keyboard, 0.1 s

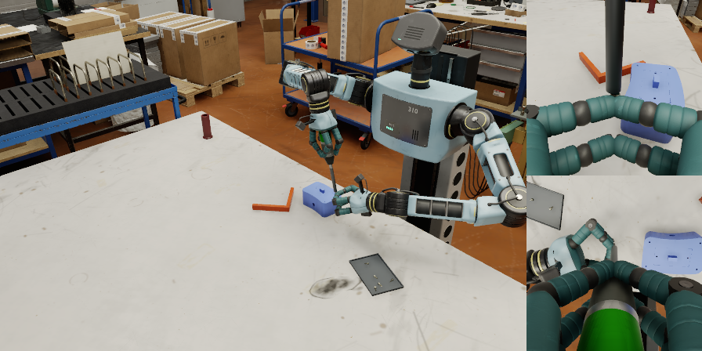R 158 664 1243, 16 97 -17, -54 23 81, 0, tips 19 -6 126, 19 6 127, -19 13 130, -19 -16 130. L 182 825 1226, -72 29 63, 66 -1 75, 0, tips 19 4 108, 19 -4 108, -19 -5 109, -19 5 108. Base. Camera 929, -3 51 86, 100 6 0

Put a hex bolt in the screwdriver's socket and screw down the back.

R> w1 i1 e6 l1
